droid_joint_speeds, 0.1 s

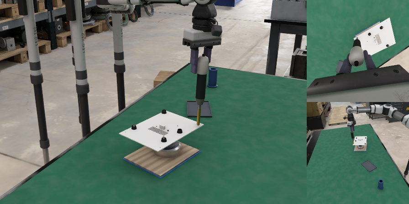R joints 69 102 -91 68 -82 95 29, 749 -371 284, -3 -6 -100, -50 -86 6, 34. Torso joints 677. Base. Camera 1157 -1436 670, -43 81 -40, 88 47 -1

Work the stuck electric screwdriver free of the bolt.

[0.00, 0.00, 0.00, 0.00, 0.00, 0.00, 0.00, 1.00, 0.000, 0.000, 0.000, 0.00]
